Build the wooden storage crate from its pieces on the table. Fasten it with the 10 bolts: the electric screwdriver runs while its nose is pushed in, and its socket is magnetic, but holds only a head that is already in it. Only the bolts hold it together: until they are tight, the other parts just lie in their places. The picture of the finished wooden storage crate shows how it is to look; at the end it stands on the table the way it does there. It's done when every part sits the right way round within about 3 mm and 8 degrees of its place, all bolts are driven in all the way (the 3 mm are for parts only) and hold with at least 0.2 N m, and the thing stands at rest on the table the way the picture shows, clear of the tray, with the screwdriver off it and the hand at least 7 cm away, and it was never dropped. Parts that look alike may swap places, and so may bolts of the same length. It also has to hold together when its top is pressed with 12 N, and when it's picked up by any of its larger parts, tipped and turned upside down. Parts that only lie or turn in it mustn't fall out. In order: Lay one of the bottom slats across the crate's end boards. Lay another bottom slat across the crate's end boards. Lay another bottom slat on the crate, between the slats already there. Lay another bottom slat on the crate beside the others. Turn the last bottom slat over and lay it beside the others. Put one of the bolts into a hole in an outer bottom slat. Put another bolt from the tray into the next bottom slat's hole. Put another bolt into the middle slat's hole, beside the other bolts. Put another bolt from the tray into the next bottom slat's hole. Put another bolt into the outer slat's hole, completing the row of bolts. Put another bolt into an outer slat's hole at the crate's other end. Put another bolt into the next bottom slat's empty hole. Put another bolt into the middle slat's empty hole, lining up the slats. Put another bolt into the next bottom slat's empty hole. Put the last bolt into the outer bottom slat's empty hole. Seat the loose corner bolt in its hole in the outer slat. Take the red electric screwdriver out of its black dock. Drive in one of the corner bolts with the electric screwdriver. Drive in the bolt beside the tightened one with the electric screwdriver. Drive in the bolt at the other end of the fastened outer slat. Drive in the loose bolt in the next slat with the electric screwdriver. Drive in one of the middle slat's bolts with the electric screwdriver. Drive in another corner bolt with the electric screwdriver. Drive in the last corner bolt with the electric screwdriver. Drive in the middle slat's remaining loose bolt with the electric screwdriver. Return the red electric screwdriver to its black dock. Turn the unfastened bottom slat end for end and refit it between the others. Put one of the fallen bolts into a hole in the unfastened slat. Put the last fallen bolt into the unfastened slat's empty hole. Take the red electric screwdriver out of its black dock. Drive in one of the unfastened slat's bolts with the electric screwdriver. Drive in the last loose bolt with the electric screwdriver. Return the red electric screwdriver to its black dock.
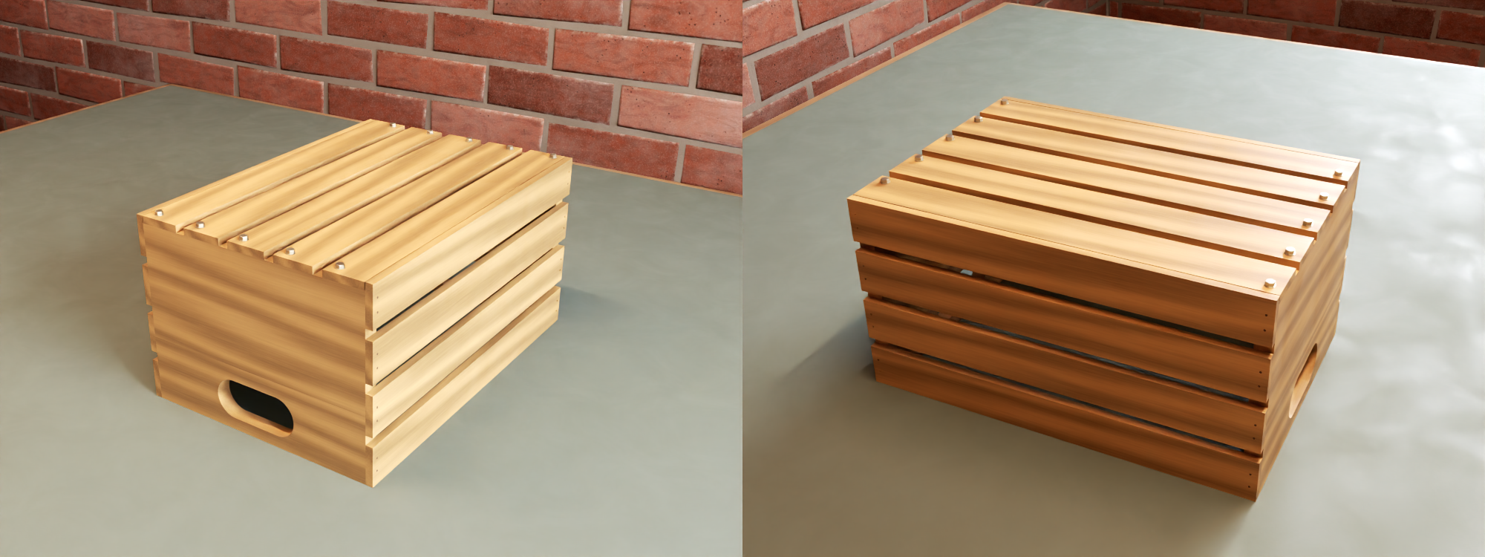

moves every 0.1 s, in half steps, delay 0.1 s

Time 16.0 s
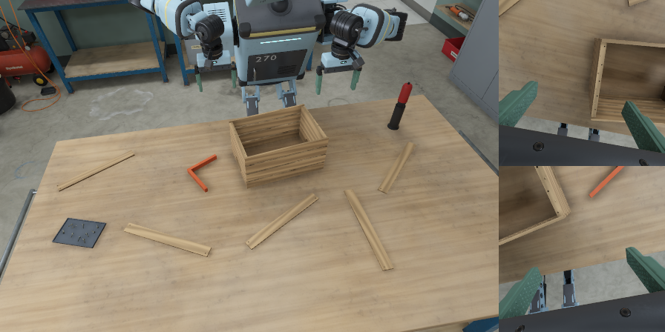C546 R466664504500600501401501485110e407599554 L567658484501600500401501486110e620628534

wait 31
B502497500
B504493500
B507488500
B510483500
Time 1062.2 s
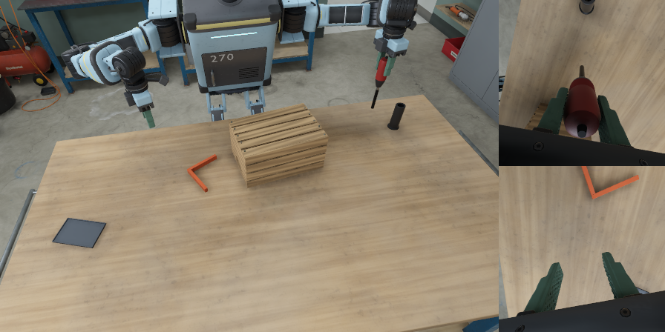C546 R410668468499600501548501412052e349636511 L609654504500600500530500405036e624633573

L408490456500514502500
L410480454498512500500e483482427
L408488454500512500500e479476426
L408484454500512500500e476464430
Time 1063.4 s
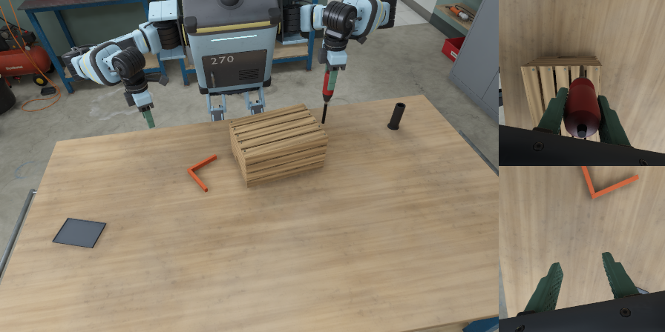C546 R409669468499600501548502412052e349637510 L559649479500600501506501400036e609616534

hold
hold
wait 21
L498498500
L492502501
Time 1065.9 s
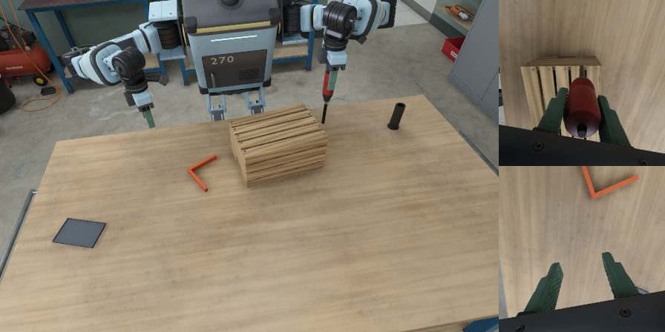C546 R410669468499600501548501412052e349637510 L560649479500600501506501400036e609616534

L488506501
L488508499
L492506499
L496506500
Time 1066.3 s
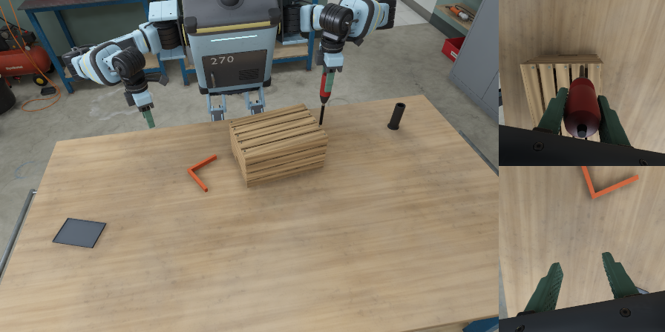C546 R409669468499600501548501412052e349637510 L557651479500600501506501400036e608617533

L500508500
L500508500
L500506502
L500508502
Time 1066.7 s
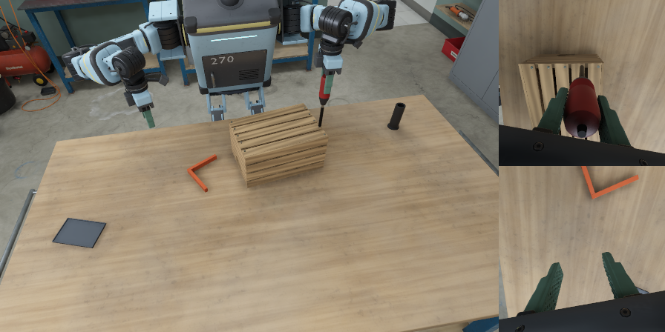C546 R410669468499600501548501412052e349637510 L557653479500600501506501400036e608617533

hold
hold
L500506500
hold
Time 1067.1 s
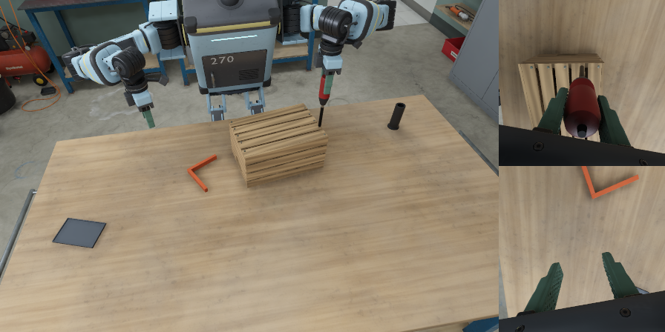C546 R409669468499600501548501412052e349637510 L557653479499600500506500400036e608618533

hold
L502506500
hold
L500506500
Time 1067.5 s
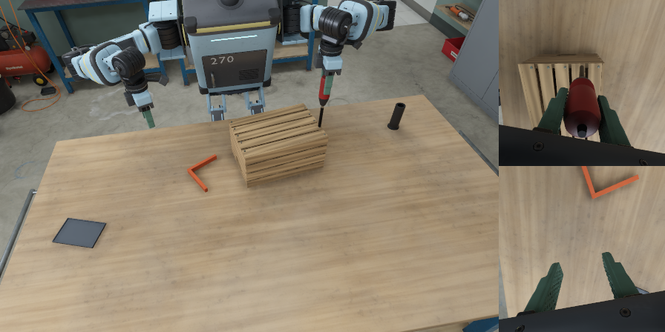C546 R409669468499600501548501412052e349637510 L557653479499600500506500400036e608618533

hold
L500506500
hold
L502506500
hold
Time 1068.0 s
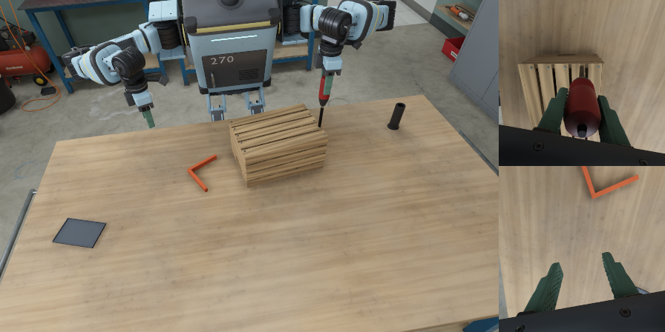C546 R409669468499600501548501412052e349637510 L557654479499600500506500400036e608618533

hold
L500506500
hold
hold
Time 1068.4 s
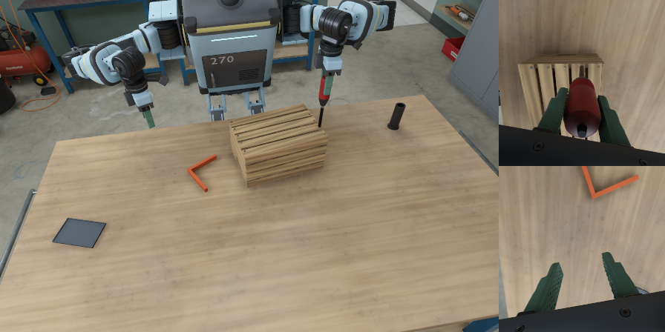C546 R409669468499600501548501412052e349637510 L557654479499600500506500400036e609618533

hold
hold
L502506500
hold
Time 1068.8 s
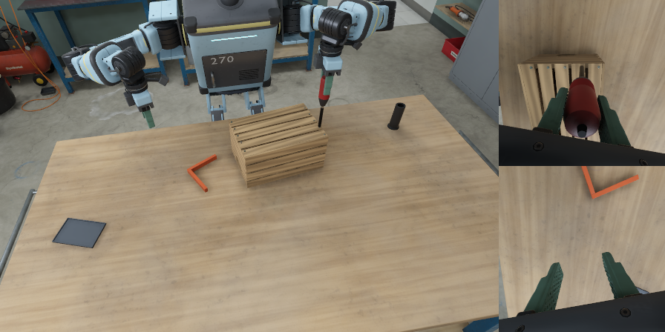C546 R409669468499600501548501412052e349637510 L557654479499600500506500400036e609618533

L500506500
L500506500
hold
hold
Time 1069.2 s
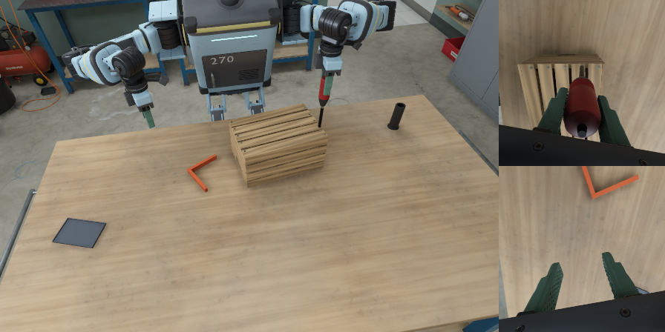C546 R409669468499600501548501412052e349637510 L557654479499600500506500400036e609618533

L502508500
hold
L500506500
hold
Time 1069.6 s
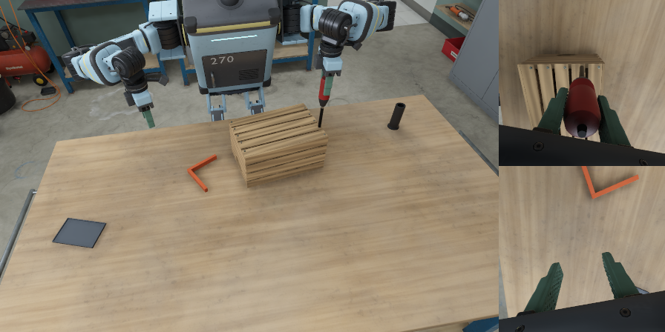C546 R409669468499600501548501412052e349637510 L557654479499600500506500400036e609618533

hold
hold
L502506500
hold
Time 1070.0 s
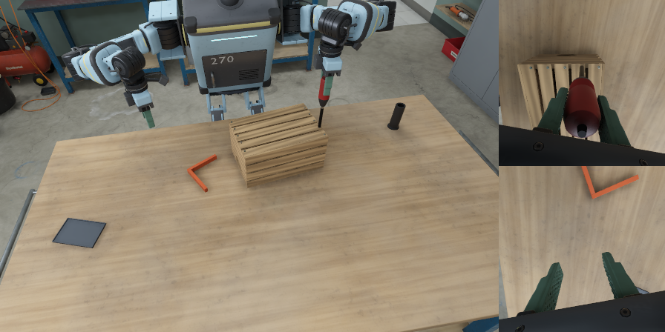C546 R409669468499600501548501412052e349637510 L557654479499600500506500400036e609618533

hold
hold
L500506500
hold
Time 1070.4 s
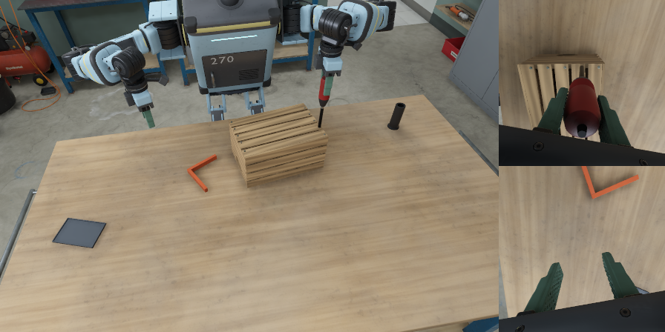C546 R409669468499600501548501412052e349637510 L557654479499600500506500400036e609618533

hold
hold
L502508500
hold
